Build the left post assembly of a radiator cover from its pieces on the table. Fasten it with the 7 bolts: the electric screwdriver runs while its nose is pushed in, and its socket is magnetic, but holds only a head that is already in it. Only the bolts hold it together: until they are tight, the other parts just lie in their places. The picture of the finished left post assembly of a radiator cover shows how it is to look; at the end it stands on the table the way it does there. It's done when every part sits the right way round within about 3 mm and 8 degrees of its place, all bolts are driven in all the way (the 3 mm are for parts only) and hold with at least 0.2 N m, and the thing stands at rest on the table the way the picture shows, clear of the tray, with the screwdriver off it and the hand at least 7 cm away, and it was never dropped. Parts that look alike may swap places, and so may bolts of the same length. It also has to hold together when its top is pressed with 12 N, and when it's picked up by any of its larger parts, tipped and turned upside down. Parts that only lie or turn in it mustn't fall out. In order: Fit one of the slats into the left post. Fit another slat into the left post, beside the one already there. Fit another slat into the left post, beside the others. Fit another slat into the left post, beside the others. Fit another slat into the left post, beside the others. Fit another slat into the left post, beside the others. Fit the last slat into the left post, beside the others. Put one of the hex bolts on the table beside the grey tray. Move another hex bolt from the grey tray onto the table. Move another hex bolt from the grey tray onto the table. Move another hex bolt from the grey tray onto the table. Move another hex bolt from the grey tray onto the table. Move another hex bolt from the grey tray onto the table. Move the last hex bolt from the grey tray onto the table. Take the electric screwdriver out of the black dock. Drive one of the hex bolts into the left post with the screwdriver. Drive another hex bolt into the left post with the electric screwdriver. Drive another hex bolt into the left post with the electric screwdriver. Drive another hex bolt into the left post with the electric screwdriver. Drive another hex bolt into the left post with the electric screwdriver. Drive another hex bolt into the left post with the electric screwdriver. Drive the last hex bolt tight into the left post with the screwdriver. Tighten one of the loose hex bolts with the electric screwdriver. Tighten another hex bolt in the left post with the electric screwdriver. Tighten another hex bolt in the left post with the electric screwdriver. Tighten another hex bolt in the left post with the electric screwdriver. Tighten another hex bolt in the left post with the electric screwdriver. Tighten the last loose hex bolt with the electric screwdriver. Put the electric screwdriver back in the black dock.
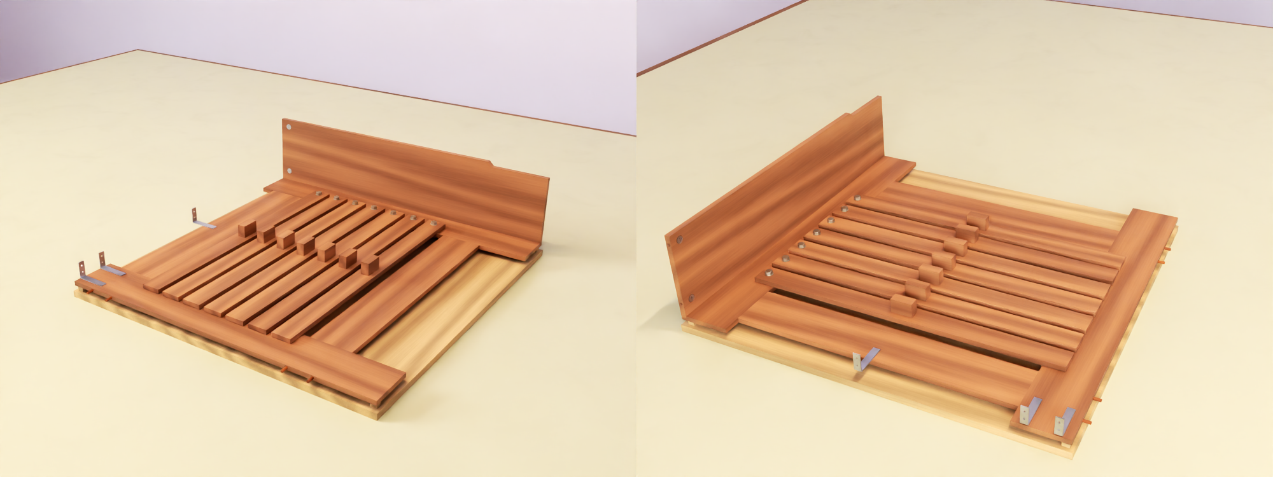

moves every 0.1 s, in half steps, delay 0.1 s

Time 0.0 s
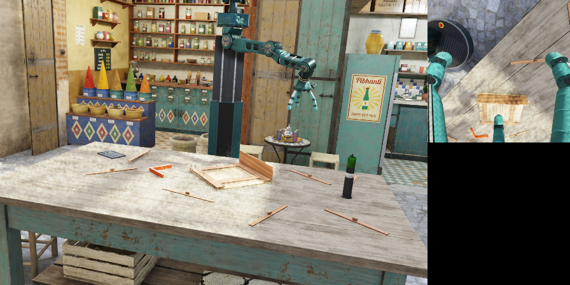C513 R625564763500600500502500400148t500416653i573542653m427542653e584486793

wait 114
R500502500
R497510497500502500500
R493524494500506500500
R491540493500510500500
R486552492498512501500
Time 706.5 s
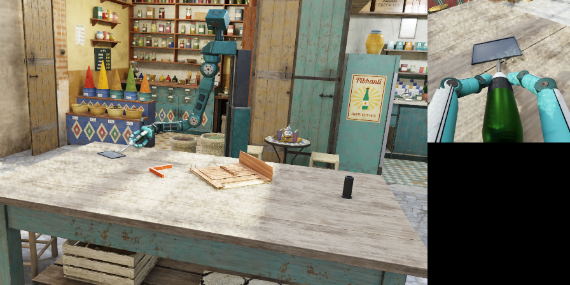C513 R383636802439543434463559572025t500481651i519511651m482511651e475604844

R500498500t501520489i460488473m539489473
R503498501497502497500t501520490i461488474m539489474
R508498504t501520489i461488474m539489474
R510496509t501520489i460488473m539489474
R514496514t501520489i460488473m540489474
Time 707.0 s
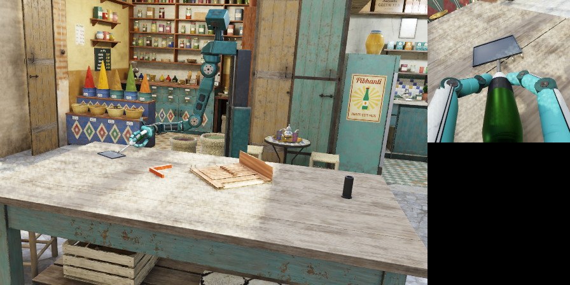C513 R384636803439543434468564570025t500481651i519511651m482511651e477605844

R514496516t501520489i460488473m539489473
R512498515t501520489i461488473m539489474
R510500511t501520489i461488473m539489474
R507500506t501520489i460488473m539489474
Rt501520489i460488473m539489473
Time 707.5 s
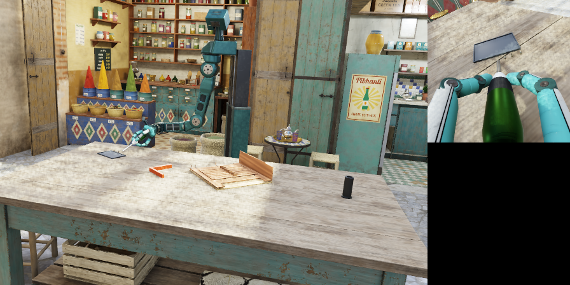C513 R387635806439543434468564570025t500481651i519511651m482511651e480605844

R501498502t501520490i460488474m539489474
Rt501520489i461488474m539489474
Rt501520489i460488473m539489474
Rt501520489i460488473m539489473
Rt501520490i460488474m539489474
Rt501520489i461488474m539489474
Rt501520489i461488474m539489474
Rt501520489i460488473m539489473
Rt501520489i460488473m539489473
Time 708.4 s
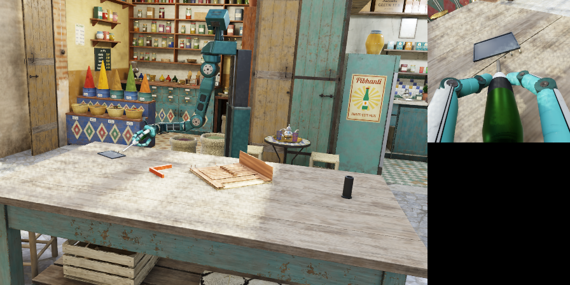C513 R387635806439543434468564570025t500481651i519511651m482511651e480605844

Rt501520490i460488474m539489474
Rt501520489i461488474m539489474
Rt501520489i461488474m539489474
Rt501520489i460488473m539489473
Rt501520489i460488473m539489473
Rt501520489i460488473m539489474
Rt501520489i461489474m539489474
Rt501520489i461489474m539489474
Rt501520489i460488473m539489473
Rt501520489i460488473m539489473
Rt501520489i460488473m539489474
Rt501520489i461489474m539489474
Rt501520489i461489474m539489474
Rt501520489i460488473m539489473
Rt501520489i460488473m539489473
Rt501520489i460488473m539489474
Rt501520489i461489474m539489474
Rt501520490i461489474m539489474
Rt501520489i460488473m539489473
Rt501520489i460488473m539489474
Rt501520489i460488473m539489474
Rt501520490i461489474m539489474
Rt501520490i461489474m539489474
Rt501520489i460488473m539489473
Rt501520489i460488473m539489474
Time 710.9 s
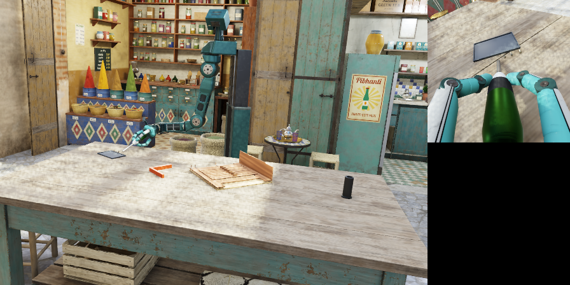C513 R387635806439543434468564570025t500481651i519511651m482511651e480605844

Rt501520489i460488473m539489474
Rt501520490i460489474m539489474
Rt501520490i460489474m539489474
Rt501520489i460488473m539489473
Rt501520489i460488473m539489474
Rt501520489i460489473m539489474
Rt501520489i460489474m539489474
Rt501520490i460489474m539489474
Rt501520489i460488473m539489473
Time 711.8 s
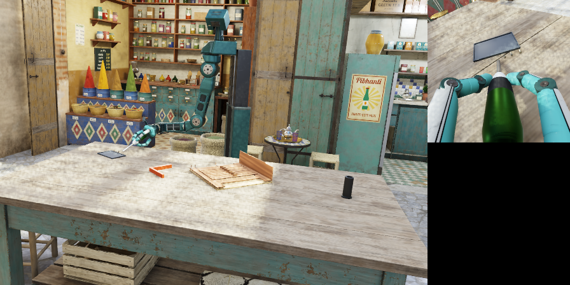C513 R387635806439543434468564570025t500481651i519511651m482511651e480605844

Rt501520489i460488473m539489474
Rt501520489i460489473m539489474
Rt501520490i460489474m539489474
Rt501520490i460489474m539489474
Rt501520489i460488473m539489473
Rt501520489i460488473m539489474
Rt501520489i460489473m539489474
R503490497500498500500t501520489i460489473m539489474
R507476491502496499500t501520490i460489474m539489474
R512468470503488497500t501520490i460489474m539489474
R516468445505480496500t501520489i460488473m539489474
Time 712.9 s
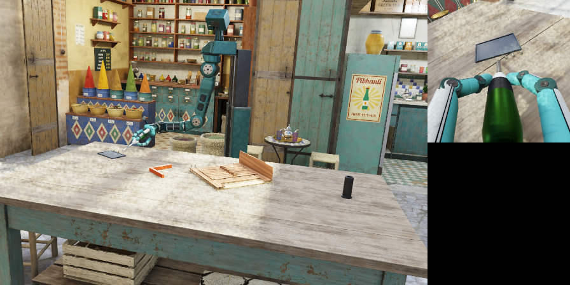C513 R388632805440544433467563570025t500481651i519511651m482511651e480605844

R518470423507472495500t501520489i460488473m539489474
R522474411510466492500t501520489i460488473m539489474
R527476407512464491500t501520489i460489473m539489474
R531474405512464493500t501520489i460489473m539489474
R537474405513464495500t501520489i460489473m539489474
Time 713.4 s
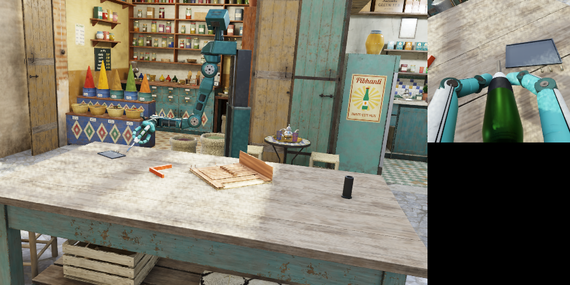C513 R395626782464553423452560564025t500481651i519511651m482511651e472603840

R542474406513466495500t501520489i460489473m539489474
R546476406513468495500t501520489i460489473m539489473
R547474408514470497500t501520489i460489473m539489474
R552474410514470497500t501520489i460489473m539489474
R555474413515472499500t501520489i460489473m539489474
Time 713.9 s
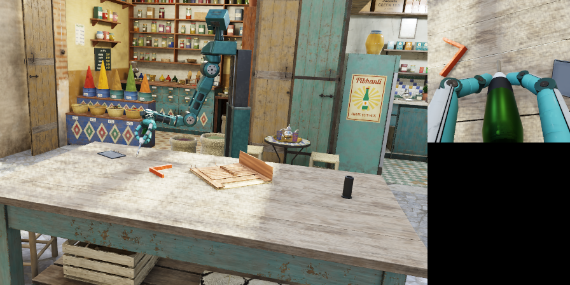C513 R407620757490564424436554554025t500481651i519511651m482511651e464600829

R560478414515474499500t501520489i460489473m539489473
R565480416513476500500t501520489i460489473m539489473
R570480419513478501500t501520489i460489473m539489473
R573480422514480503500t501520489i460489473m539489474
R577480427516480503500t501520489i460489473m539489474
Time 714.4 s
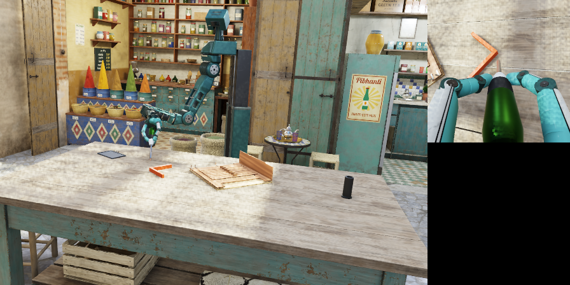C513 R425615734506574433425547546024t500481651i519511651m482511651e461595816

R579482432518480502500t501520489i460489473m539489474
R585482436520482503500t501520489i460489473m539489474
R591484441524484506500t501520489i460489473m539489474
R594482448526486507500t501520489i460489473m539489473
R595482456528488507500t501520489i460489473m539489473
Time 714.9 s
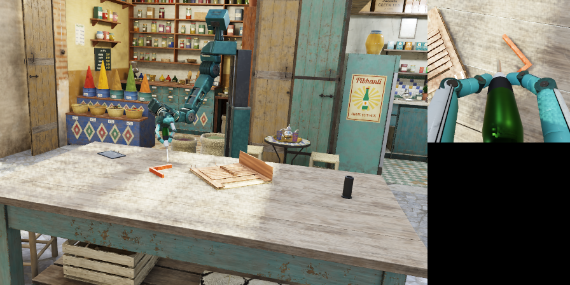C513 R446612718513585449417537541024t500481651i519511651m482511651e464591803

R597482462529490509500t501520490i460489474m539489474
R597480468527490509500t501520489i460489473m539489474
R599478474524492508500t501520489i460489473m539489474
R605480478521494509500t501520489i460489473m539489473
R611482482518494508500t501520489i460489473m539489473
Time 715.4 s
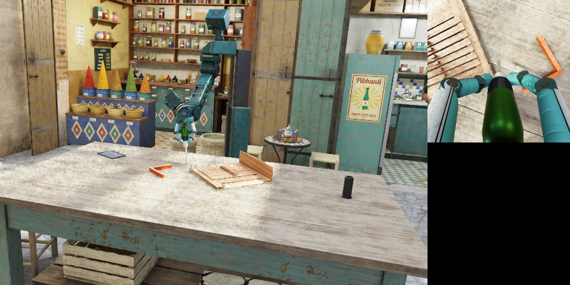C513 R472608709510596474410520540024t500481651i519511651m482510651e473583787

R613486488515494507500t501520490i460489474m539489474
R611486493513494506500t501520489i460489473m539489474
R607484501510494505500t501520489i460489473m539489474
R606484505508492505500t501520489i460489473m539489473
R606488510508492504500t501520490i460489474m539489474
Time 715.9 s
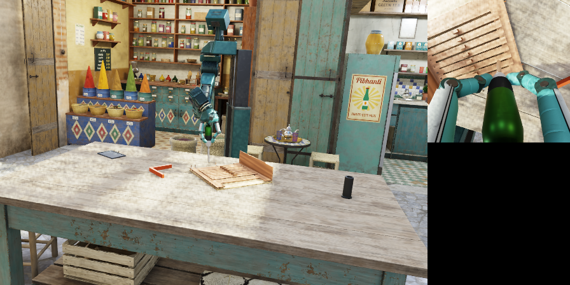C513 R505604706503599489407507536024t500481651i519511651m482510651e492578777

R607492514508492504500t501520490i460489474m539489474
R607496518506492504500t501520489i460489473m539489473
R606498522505492502500t501521489i460489473m539489473
R604496528505492502500t501521489i460489473m539489473
R595500531505492502500t501521489i460489474m539489474
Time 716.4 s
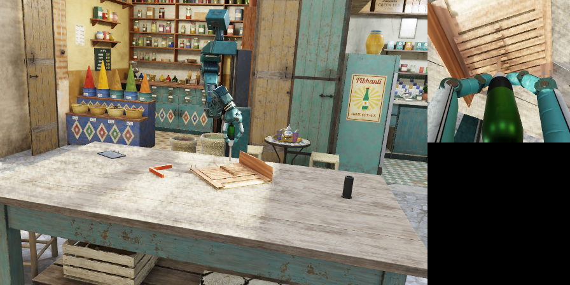C513 R534603711500600496404501529024t500481651i519511651m482510651e508576776

R586506532504492500500t501521489i460489474m539489474
R572516529503494501500t501521489i460489473m539489474
R554524520503494501500t501521489i460489473m539489474
R534528511t501521489i460489474m539489474
R514528503t501521489i460489474m539489474
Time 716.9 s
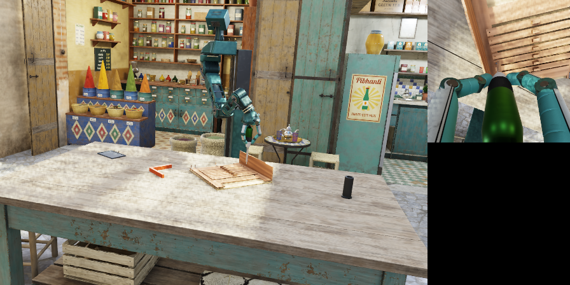C513 R552607718498600499403498524024t500481651i519511651m482510651e517576779

R501520502t501521489i460489474m539489474
Rt501521489i460489473m539489474
Rt501521489i460489473m539489474
Rt501521489i460489474m539489474
Rt501521489i460489474m539489474
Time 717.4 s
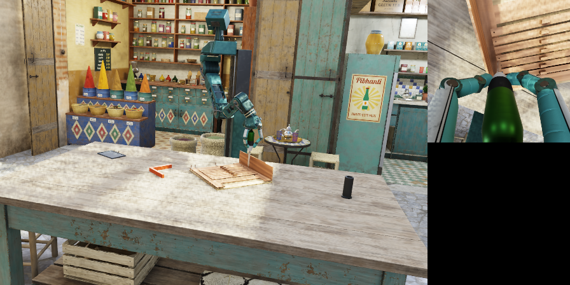C513 R554611718499600499403499523024t500481651i519511651m482510651e517578780

Rt501521489i460489474m539489474
Rt501521489i460489473m539489474
Rt501521489i460489473m539489474
Rt501521489i460489474m539489474
Rt501521489i460489474m539489474
Rt501521489i460489473m539489474
Rt501521489i460489473m539489474
Rt501521489i460489474m539489474
Rt501521489i460489474m539489474
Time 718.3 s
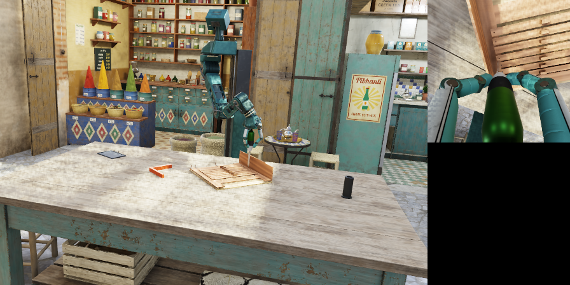C513 R554611718499600499403499523024t500481651i519511651m482510651e517578780

Rt501521489i460489473m539489474
Rt501521489i460489473m539489474
Rt501521489i460489474m539489474
Rt501521489i460489474m539489474
Rt501521489i460489473m539489474
Rt501521489i460489473m539489474
Rt501521489i460489474m539489474
Rt501521489i460489474m539489474
Rt501521488i460489473m539489474
Rt501521489i460488473m539489474
Rt501521488i460489473m539489474
Rt501521489i461489474m539489474
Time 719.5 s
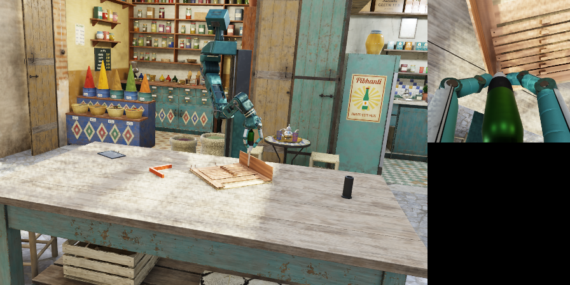C513 R554611718499600499403499523024t500481651i519511651m482510651e517578780

Rt501521489i460489474m539489475
Rt501521489i460488473m539489474
R498500501498500501500t501521489i460488473m539489474
R498504501496500500500t501521489i460489474m539489475
R499508503t501521489i461489474m539489475
R501506502t501521489i460489474m539489475
R500504500t501521488i460488473m539489474
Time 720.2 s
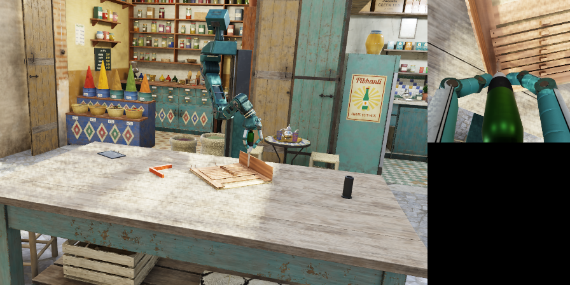C513 R554613718499600498403499523024t500481651i519511651m482510651e517579782

R500502500t501521488i460488473m539489474
Rt501521489i461489474m539489475
R498500501t501521489i461489474m538489475
R499502498t501521489i460489474m539489475
Rt501521489i460488473m539489475
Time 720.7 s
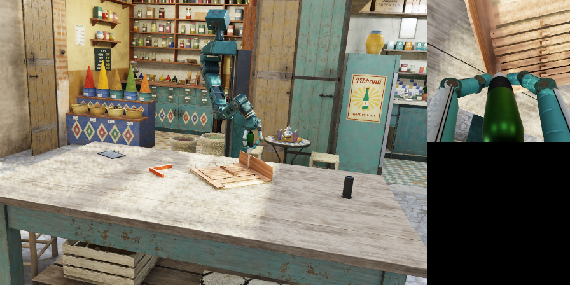C513 R554613718499600497403500523024t500481651i519511651m482510651e516579782

Rt501521489i460488473m539489475
Rt501521489i460489474m538489475
Rt501521489i461489474m538489475
Rt501521489i460489474m539489475
Rt501521489i460488473m539489475
Rt501521489i460488473m539489475
Rt501521489i460489474m538489475
Rt501521489i461489474m538489475
Rt501521489i460489474m539489475
Rt501521489i460488473m539489475
Rt501521489i460488473m539489475
Rt501521488i460489473m538489475
Rt501521489i461489474m538489475
Rt501521489i461489474m538489475
Rt501521489i460488473m539489475
Rt501521489i460488473m539489475
Rt501521488i460488473m538489475
Rt501521488i461489473m538489475
Rt501521489i461489474m538489475
Rt501521489i460488474m539489475
Rt501521489i460488474m539489475
Rt501521488i460489473m538489475
R500498500t501521489i461489474m538489476
R502496499t501521489i461489474m538489475
R499496498500504500500t501521489i460489474m539489475
R499496498500506500500t501521489i460488474m539489475
R497498499t501521488i460488473m538489475
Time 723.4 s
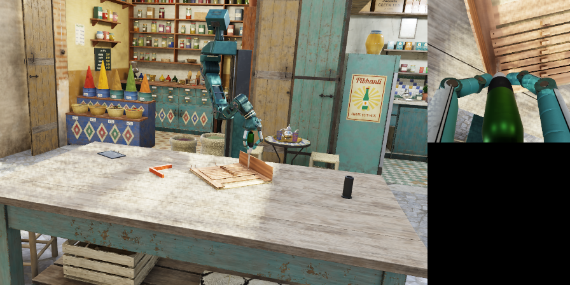C513 R554613718499600498403499525024t500481651i519511651m482510651e517579781

Rt501521488i461489473m538489475
R500500500t501521489i461489474m538489475
R501500502t501521489i461489474m539489475
R501500502t501521489i460488474m539489475
Rt501521488i460488473m538489475
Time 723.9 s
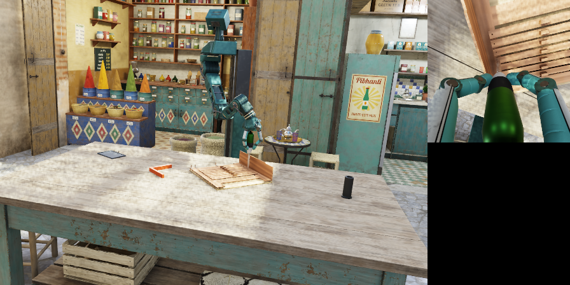C513 R554614718499600498403499526024t500481651i519511651m482510651e516579782

Rt501521488i460489473m538489475
R498498501t501521488i461489473m538489475
Rt501521489i461489474m538489475
Rt501521489i461489474m539489475
Rt501521488i460488473m539489475
Rt501521488i460488473m538489475
Rt501521488i461489473m538489475
Rt501521489i461489474m538489476
Rt501521489i461489474m538489475
Rt501521489i460488474m539489475
Rt501521488i460488473m539489475
Rt501521488i460488473m538489475
Rt501521489i461489474m538489476
Rt501521489i461489474m538489476
Rt501521488i460488473m539489475
Rt501521488i460488473m539489474
Rt501521488i461489473m538489475
Rt501521489i461489474m538489476
Rt501521488i461489473m538489475
Rt501521488i460488473m539489475
Rt501521488i460488473m539489475
R502498499t501521488i461489473m538489475
Rt501521489i461489474m538489476
R502498499t501521488i461489473m538489475
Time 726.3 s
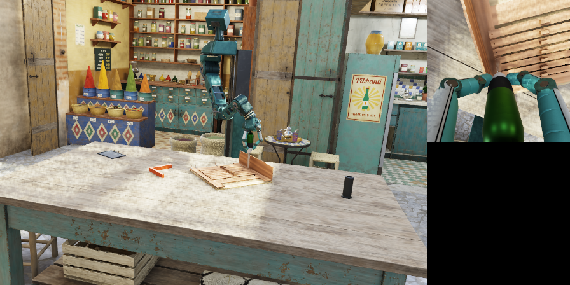C513 R554614717499600498403499526024t500481651i519511651m482510651e516579782

R500500500t501521488i460488473m539489475
R500502500t501521488i460488473m539489475
R498502501t501521488i461489473m538489475
R498504501t501521489i461489474m538489476
R498504501t501521488i461489473m538489475
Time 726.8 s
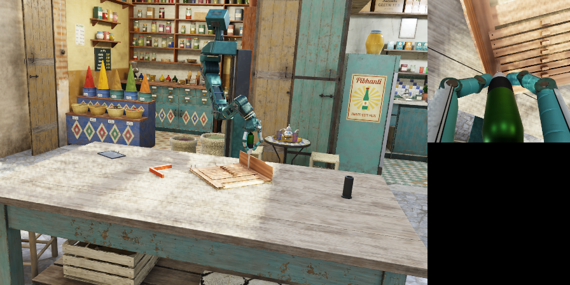C513 R554615717499600498403499526024t500481651i519511651m482510651e516579782

Rt501521488i460488473m539489475
Rt501521488i460488473m539489475
R500502500t501521488i461489473m538489475
Rt501521489i461489474m538489476
Rt501521489i461489474m538489476
Rt501521489i460488473m538489475
Rt501521489i460488473m539489475
Rt501521488i461489473m538489475
Rt501521489i461489474m538489476
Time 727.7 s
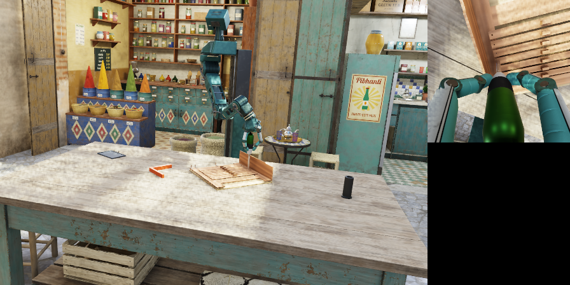C513 R554615717499600498403499526024t500481651i519511651m482510651e516579782

Rt501521489i461489474m538489476
Rt501521488i460488473m538489475
Rt501521489i460488473m539489475
Rt501521489i461489474m538489476
Rt501521489i461489474m538489476
Rt501521488i461489473m538489475
Rt501521489i460488473m539489475
Rt501521488i460488473m538489475
Rt501521489i461489474m538489476
Rt501521489i461489474m538489476
Rt501521489i461489474m538489476
Rt501521489i460488473m539489475
Rt501521489i460488473m539489475
Rt501521489i461489474m538489476
Rt501521489i461489474m538489476
Rt501521489i461489474m538489476
Rt501521489i460488473m539489475
R500504500t501521489i460488473m539489475
R500506500t501521489i461489474m538489476
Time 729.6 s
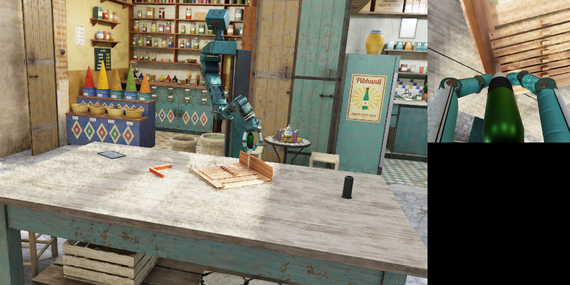C513 R554615717499600498403499526024t500481651i519511651m482510651e516579782

R500508500t501521489i461489474m538489476
R500510500t501521489i461489474m538489476
R500512500t501521488i460488473m538489475
R500512500t501521488i460488473m538489475
R500512500t501521489i461489474m538489476
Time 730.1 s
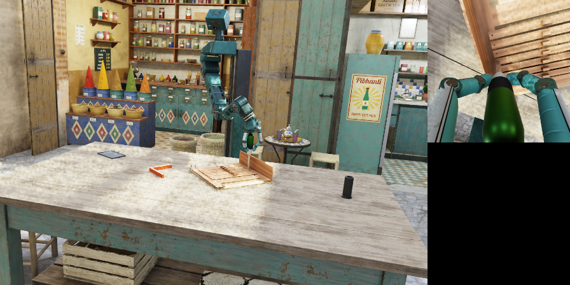C513 R554616717499600498403500526024t500481651i519511651m482510651e516579782

Rt501521488i461489474m538489476
R501510502t501521489i461489474m538489477
R503510501t501521489i461488474m538489477
R501512502t501521489i461489474m538489476
Rt501521489i461489474m538489476
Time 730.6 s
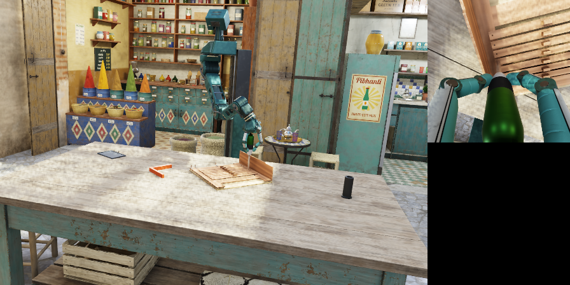C513 R554616717499600497403500526024t500481651i519511651m482510650e516579782

Rt501521489i461489474m538489476
Rt501521488i461489474m538489476
Rt501521488i461489474m538489476
Rt501521488i461489474m538489476
Rt501521489i461489475m538489477
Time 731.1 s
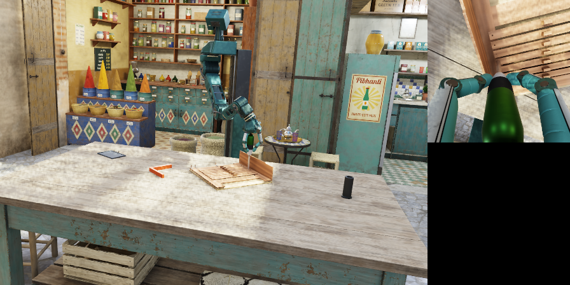C513 R554617717499600497403500526024t500481651i519511651m482510650e516580782

Rt501521489i461489475m538489477
Rt501521489i461489474m538489476
R500512500t501521489i461489474m538489476
Rt501521489i461489474m538489476
Rt501521489i461489475m538490477
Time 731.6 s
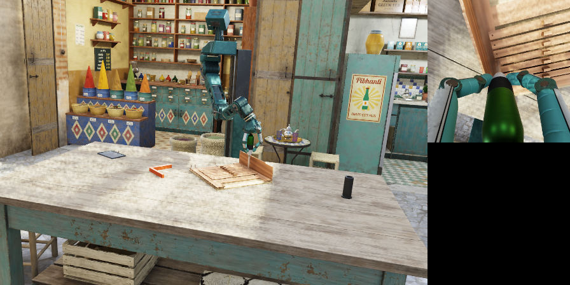C513 R554617717499600497403500526024t500481651i519511651m482510650e516580782

Rt501521489i461489475m538490477
Rt501521489i461489474m538489476
Rt501521489i461489474m538489476
Rt501521489i461489474m538489476
Rt501521488i461489474m538490476
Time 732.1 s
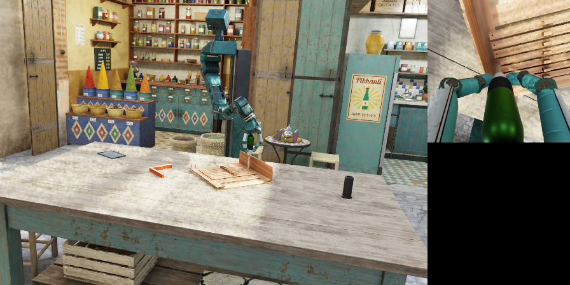C513 R554617717499600497403499526024t500481651i519511651m482510650e516580782

Rt501521488i461489474m538489476
R500508500t501521488i461489474m538489476
R500502500t501521488i461489474m538489476
R500498500t501521489i461489474m538490477
R500498500t501521489i461489474m538489476
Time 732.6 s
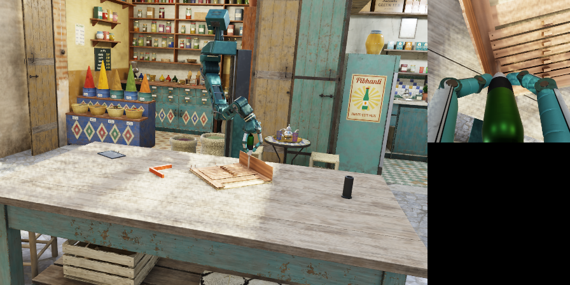C513 R554617717499600498403499526024t500481651i519511651m482510650e516579782

Rt501521489i461489474m538489476
Rt501521489i461489474m538489476
Rt501521489i461489474m538489476
Rt501521489i461489474m538489476
Rt501521489i461489474m538489476
Rt501521489i461489474m538489476
Rt501521489i461489474m538489476
Rt501521489i461489474m538489476
Rt501521489i461489474m538489476
Rt501521489i461489474m538489476
Rt501521489i461489474m538489476
Rt501521489i461489474m538489476
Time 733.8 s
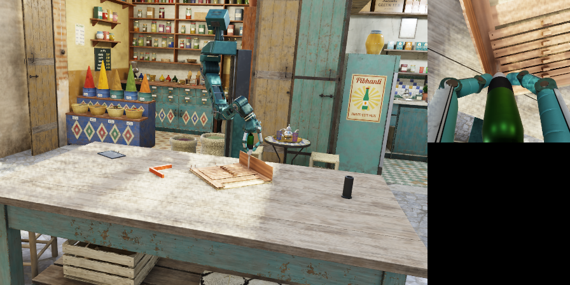C513 R554616717499600498403499526024t500481651i519511651m482510651e516579782

Rt501521489i461489474m538489476
Rt501521489i461489474m538489476
Rt501521489i461489474m538489476
Rt501521489i461489474m538489476
Rt501521489i461489474m538489476
Rt501521489i461489474m538489476
Rt501521489i461489474m538489477
Rt501521489i461489474m538489477
Rt501521489i461489474m538489476
Rt501521489i461489474m538489476
Rt501521489i461489474m538489476
Rt501521489i461489474m538489476
Rt501521489i461489474m538489476
R500500500t501521489i461489474m538489476
Rt501521489i461489474m538489476
R500498500t501521489i461489474m538489476
R500494500t501521489i461489474m538489476
R500488500t501521489i461489474m538489476
R500480500t501521489i461489474m538489475
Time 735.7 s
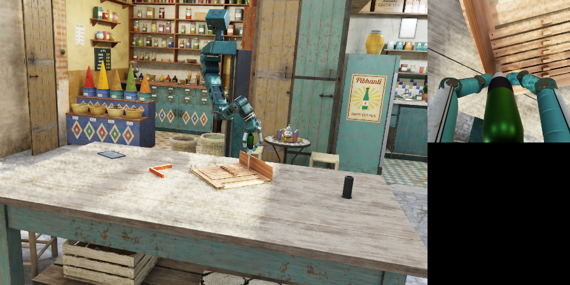C513 R554616717499600498403499526024t500481651i519511651m482510651e516579782

R501470502t501521488i461488473m539488474
R500468504t501521488i461488473m539488474
R500470504t501521489i461489474m538489475
R500476504t501521489i461489474m538489476
R500484504t501521489i461489474m538489476
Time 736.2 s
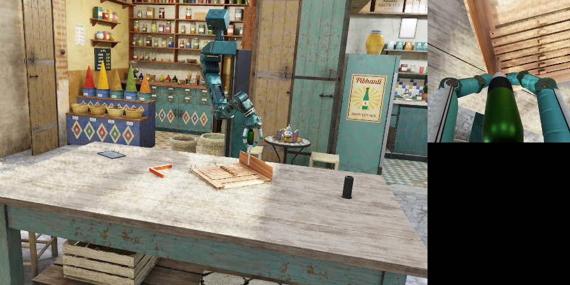C513 R554609718499600498403499526024t500481651i519511651m482510651e517578781

R501490502t501521489i461488474m539489475
Rt501521489i461488474m539488475
Rt501521489i461489474m538489475
Rt501521489i461489474m538489476
Rt501521489i461489474m538489476
Rt501521489i461489474m538489475
Rt501521489i461489474m538489475
Rt501521489i461489474m538489475
Rt501521488i461489473m538489475
Rt501521488i461489473m538489475
Rt501521489i461489474m538489475
Rt501521489i461489474m538489475
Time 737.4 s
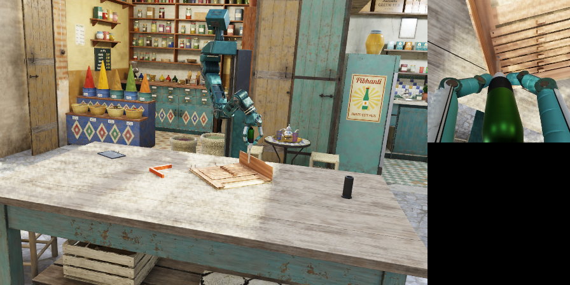C513 R554608718499600498403499526024t500481651i519511651m482510651e517578780

Rt501521489i461489474m538489475
Rt501521488i461489473m538489475
Rt501521488i461489473m538489475
Rt501521489i461489474m538489475
Rt501521489i461489474m538489475
Rt501521489i461489474m538489475
Rt501521489i461489474m538489475
Rt501521489i461489474m538489475
Rt501521489i461489474m538489475
Rt501521489i461489474m538489475
Rt501522489i461489474m538489475
Rt501522489i461489474m538489475
Rt501522488i461489474m538489475
Rt501522488i461489474m538489475
Rt501522488i461489474m538489475
Rt501522488i461489474m538489475
Rt501522488i461489474m538489475
Rt501522488i461489474m538489475
Rt501522488i461489474m538489475
Rt501522488i461489474m538489475
Rt501522488i461489474m538489475
Rt501522488i461489474m538489475
Rt501522488i461489474m538489475
Rt501522488i461489474m538489475
Rt501522488i461489474m538489475
Rt501522488i461489474m538489475
Rt501522488i461489474m538489475
Rt501522488i461489474m538489475
Rt501522488i461489474m538489475
Rt501522488i461489474m538489475
Rt501522488i461489474m538489475
Rt501522488i461489474m538489475
Rt501522488i461489474m538489475
Rt501522488i461489474m538489475
Rt501522488i461489474m538489475
Rt501522488i461489474m538489475
Rt501522488i461489474m538489475
Rt501522488i461489474m538488475
Rt501522488i461489474m538488475
Rt501522488i461489474m538489475
Rt501522488i461489474m538489475
Rt501522488i461489474m538489475
Rt501522488i461489474m538488475
R498496501t501522488i461489474m538488475
R491486499t501522488i461489474m538489475
R482472496500502500500t501522488i461489474m538489475
